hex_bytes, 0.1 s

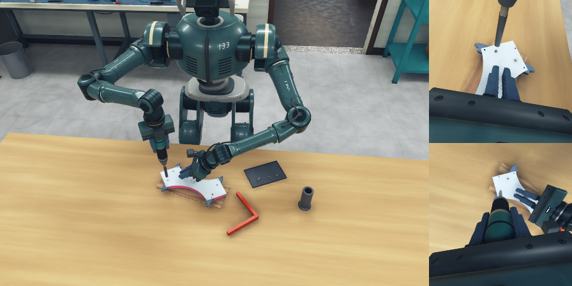R -225 900 863, 0 100 1, 93 0 37, 36. L -163 1064 869, -75 66 11, 16 1 99, 8. Base. Camera 1123, -3 72 70, 100 4 0

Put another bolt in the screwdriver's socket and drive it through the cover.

8308917A6800800800C2979882E7487E578188AEAC800800800
